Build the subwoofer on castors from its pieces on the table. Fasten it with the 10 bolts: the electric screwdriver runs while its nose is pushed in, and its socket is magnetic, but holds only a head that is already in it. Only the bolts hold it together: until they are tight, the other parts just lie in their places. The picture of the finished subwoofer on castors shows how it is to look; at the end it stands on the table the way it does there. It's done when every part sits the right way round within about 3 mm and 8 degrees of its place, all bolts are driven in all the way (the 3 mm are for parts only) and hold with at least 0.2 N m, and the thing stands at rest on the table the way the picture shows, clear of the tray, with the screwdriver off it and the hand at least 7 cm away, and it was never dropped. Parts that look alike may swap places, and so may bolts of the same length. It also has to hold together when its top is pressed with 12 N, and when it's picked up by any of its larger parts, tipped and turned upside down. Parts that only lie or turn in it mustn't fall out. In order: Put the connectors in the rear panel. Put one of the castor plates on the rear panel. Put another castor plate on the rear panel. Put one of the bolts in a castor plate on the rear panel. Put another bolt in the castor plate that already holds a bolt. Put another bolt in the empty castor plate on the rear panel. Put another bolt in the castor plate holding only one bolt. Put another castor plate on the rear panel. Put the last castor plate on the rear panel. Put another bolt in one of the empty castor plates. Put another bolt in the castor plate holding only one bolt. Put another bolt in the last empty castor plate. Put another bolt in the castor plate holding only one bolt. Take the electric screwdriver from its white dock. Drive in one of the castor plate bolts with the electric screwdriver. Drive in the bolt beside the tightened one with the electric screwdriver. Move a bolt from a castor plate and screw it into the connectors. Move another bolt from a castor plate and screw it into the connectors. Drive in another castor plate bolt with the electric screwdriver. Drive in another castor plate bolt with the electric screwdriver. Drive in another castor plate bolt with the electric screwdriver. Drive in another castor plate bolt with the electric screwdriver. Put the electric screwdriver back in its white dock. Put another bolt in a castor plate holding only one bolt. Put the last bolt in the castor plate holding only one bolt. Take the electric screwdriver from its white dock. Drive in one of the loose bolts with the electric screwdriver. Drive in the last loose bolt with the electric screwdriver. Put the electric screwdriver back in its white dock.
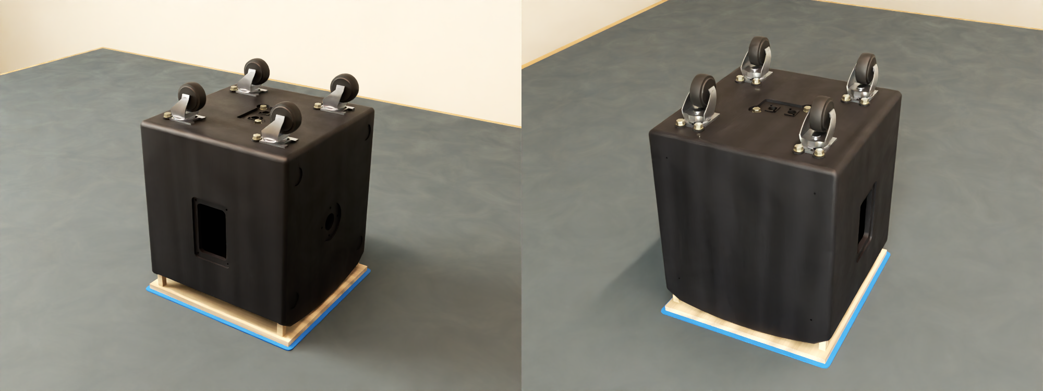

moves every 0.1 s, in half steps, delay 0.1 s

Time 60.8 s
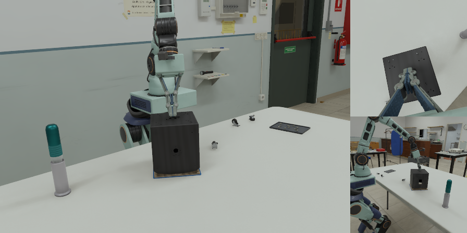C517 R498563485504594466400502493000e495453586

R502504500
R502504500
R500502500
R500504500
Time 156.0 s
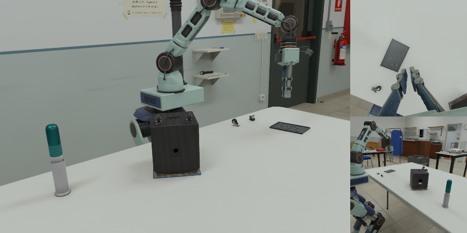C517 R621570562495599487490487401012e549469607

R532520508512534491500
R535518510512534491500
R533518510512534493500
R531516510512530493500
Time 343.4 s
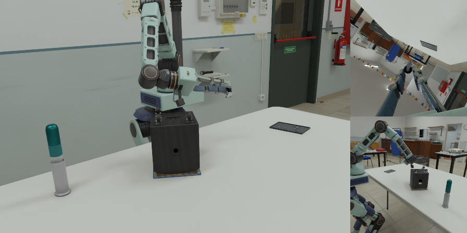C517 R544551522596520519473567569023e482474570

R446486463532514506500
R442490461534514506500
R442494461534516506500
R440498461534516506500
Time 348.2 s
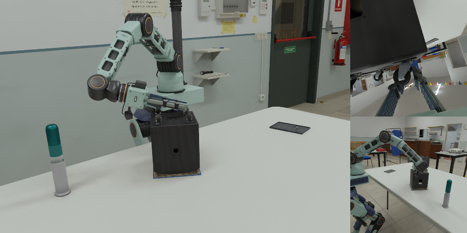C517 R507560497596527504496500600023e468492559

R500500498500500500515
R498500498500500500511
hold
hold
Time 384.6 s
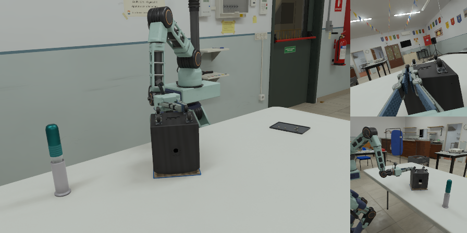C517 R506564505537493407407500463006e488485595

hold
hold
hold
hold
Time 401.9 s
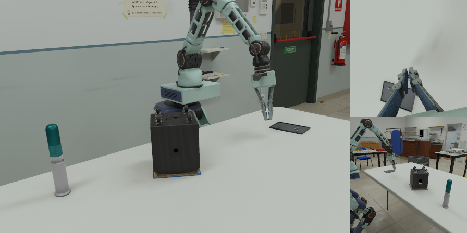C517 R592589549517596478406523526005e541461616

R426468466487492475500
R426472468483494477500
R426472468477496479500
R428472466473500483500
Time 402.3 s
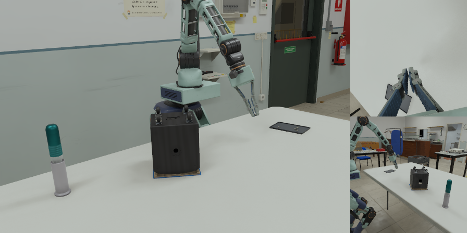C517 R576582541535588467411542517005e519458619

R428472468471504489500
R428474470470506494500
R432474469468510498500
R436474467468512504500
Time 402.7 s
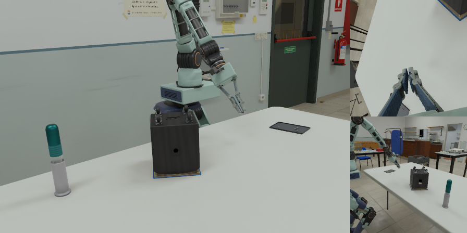C517 R563576535539577449414550511005e506457622

R438476469470516510500e505490522
R438478471473518513500
R440478471475520517500
R444474469479522521500
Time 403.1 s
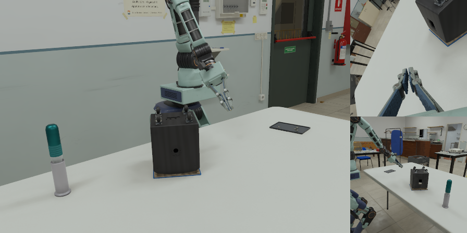C517 R549571528527566430412546510005e505455627

R444472467483524525500
R444470469487524527500
R444470469491524526500
R442468467495524526500
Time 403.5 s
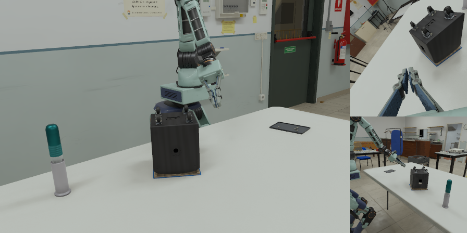C517 R537565521503559420407532520005e516453629

R440470463499526526500
R440472463503524526500
R440472463505522524500e507508478
R442474463507520520500
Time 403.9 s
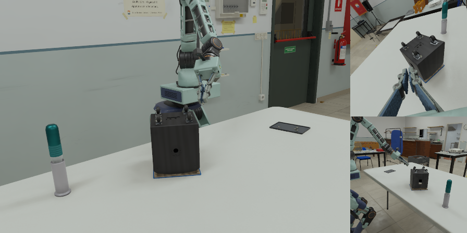C517 R522557512474557422408511539005e522454626

R448486465507516516500
R458496468507510512500
R472504471502504506500
R483508477
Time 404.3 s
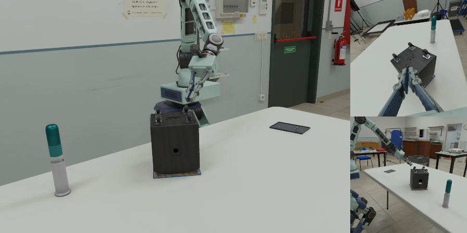C517 R513555506463558428412502547005e522456621

R493506488
hold
hold
hold
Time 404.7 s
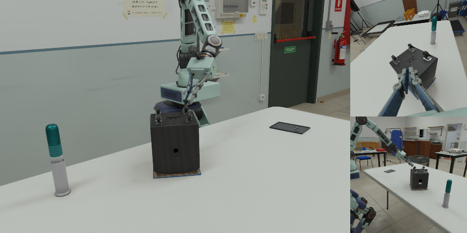C517 R511556504463558427411502546005e522457619

hold
hold
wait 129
R500502500500500502500
R498504502490502507500
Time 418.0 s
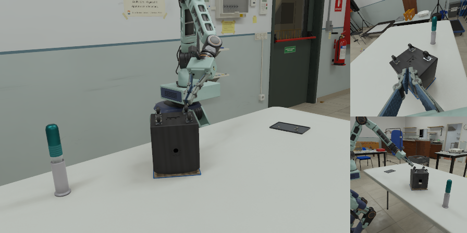C517 R511556504463558427411502546005e522457619

R498506504479502511500
R502506502473500515500
R502506500473500515500
R502508500475500515500
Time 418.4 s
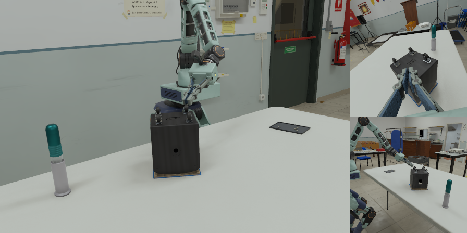C517 R511557504457540419412501547005e524461613

R502508502475500513500
R502508504473500513500
R502510504473500515500
R502510502475500515500
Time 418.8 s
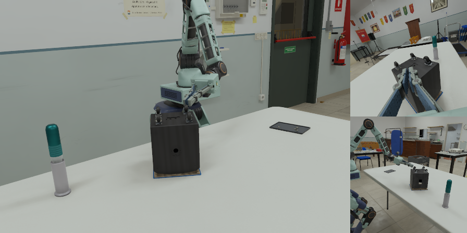C517 R512559505455519413411501546005e527468603

R502510502477500513500
R502508502477500513500
R500508502479500513500e512552453
R502510502481500511500
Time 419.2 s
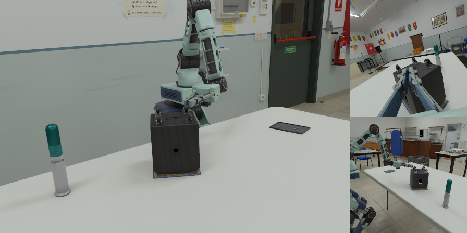C517 R512560505454501411411500546004e530476595

R500510502486500507500
R500508500
R498506500
hold
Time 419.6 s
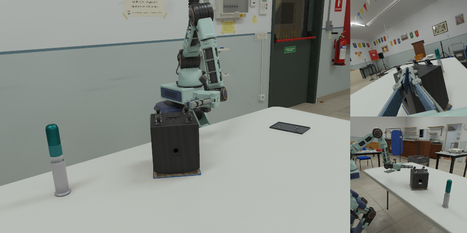C517 R512562505454492411411500546004e532484589

R500502500
R500504500
hold
R500504500
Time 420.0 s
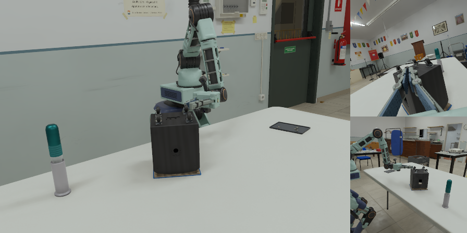C517 R512563505454492411411500546004e532484588

R500506500
R500500500500500500500
hold
hold
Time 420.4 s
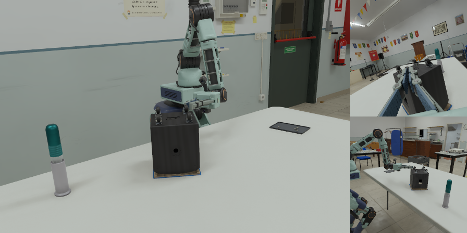C517 R512563505454492411411501546004e532485588

hold
hold
hold
hold
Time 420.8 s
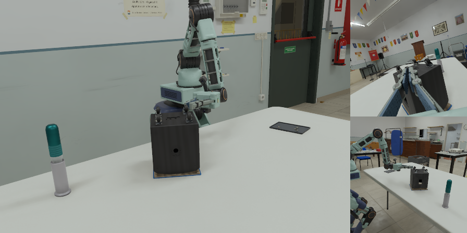C517 R512563506454492411411500546004e532485588

hold
hold
hold
R500500500502500500500
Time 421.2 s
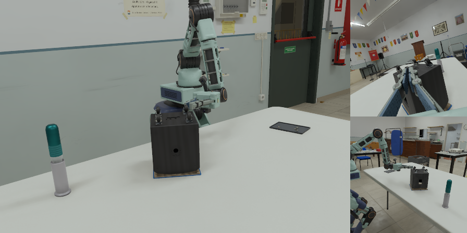C517 R512563506454492411411500546004e532485588

R498502500
hold
R498500500
R500498502
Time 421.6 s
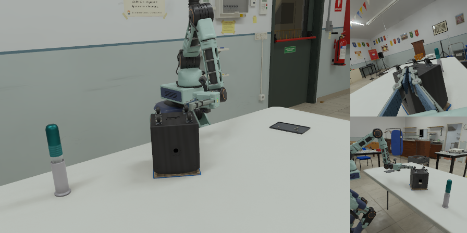C517 R512563505454493411411500546004e532484588

hold
R502500502
R504502502
R504502500
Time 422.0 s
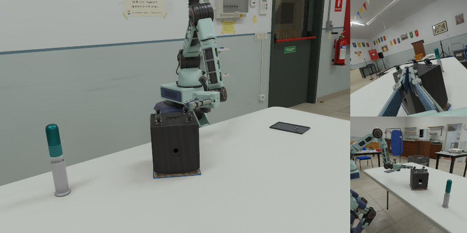C517 R512563506454492411411500546004e532484588

R504500498
hold
R500500498
hold
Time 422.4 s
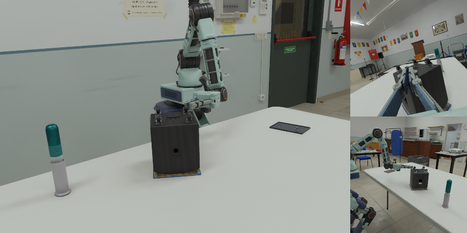C517 R513563505454492411411500546004e532484588

R498500500
R498502502
hold
hold
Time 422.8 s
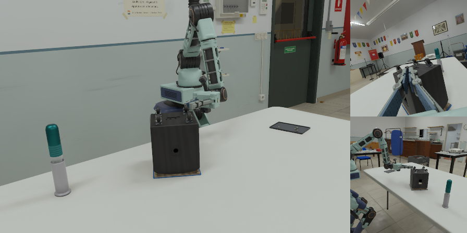C517 R512563506454492411411500546004e532484588

R502504500
R502504500
R500504500
R500504500
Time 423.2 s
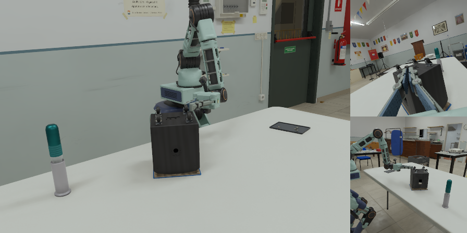C517 R512563506454492411411500546004e533485588

R500504500
R500504500
R500506500
hold
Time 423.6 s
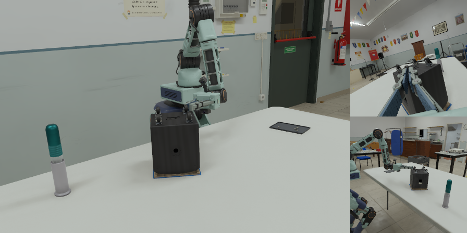C517 R512564506454492411411500546004e533485588

hold
R500500500
hold
hold
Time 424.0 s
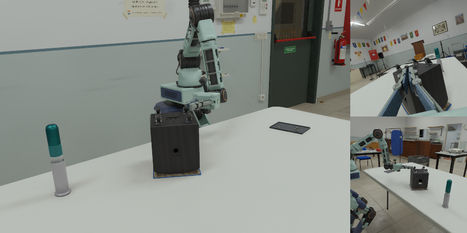C517 R512563506454492411411500546004e533485588

hold
hold
hold
hold
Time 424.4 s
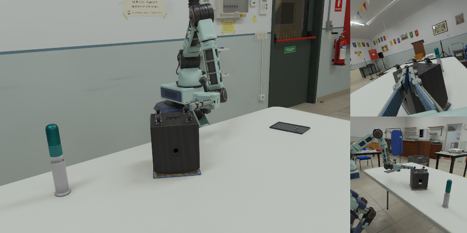C517 R512563506454492411411500546004e533485588

hold
hold
hold
hold
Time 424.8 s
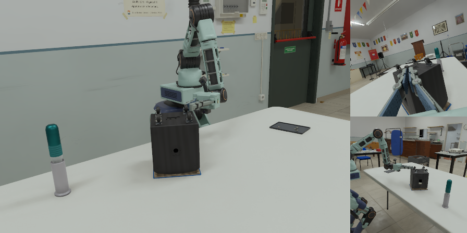C517 R512563506454492411411500546004e533485588

hold
hold
R500502500500500500514
R500502500500500500504
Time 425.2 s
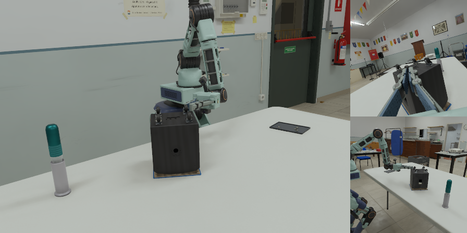C517 R512564506454492411411500546006e533485588

hold
hold
hold
hold
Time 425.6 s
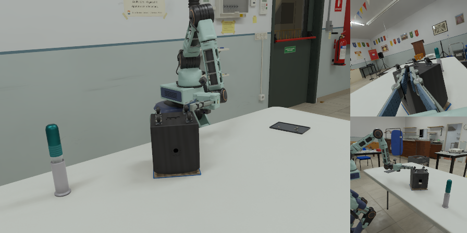C517 R512564506454492411411500546010e533485588

hold
hold
hold
hold
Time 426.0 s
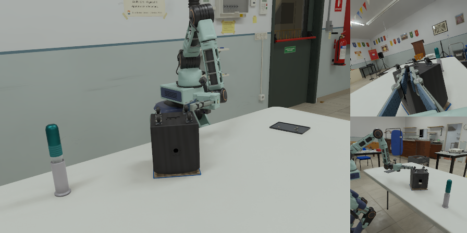C517 R512564506454492411411500546010e533485588

hold
hold
hold
hold
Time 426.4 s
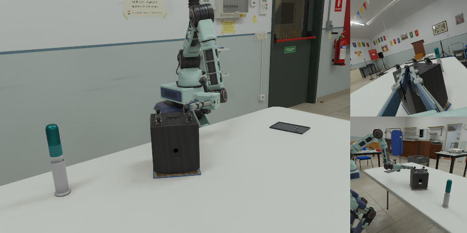C517 R512564506454492411411500546010e533485588

hold
hold
hold
hold
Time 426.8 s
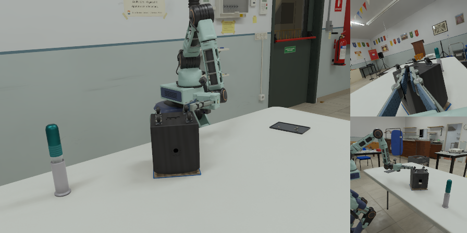C517 R512564506454492411411500546010e533485588

hold
hold
hold
hold
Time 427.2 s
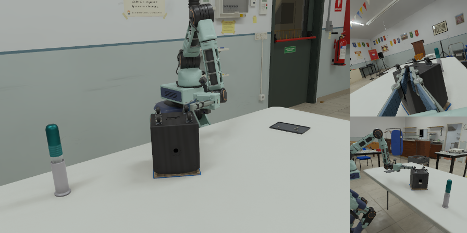C517 R512564506454492411411500546010e533485588

hold
hold
hold
hold
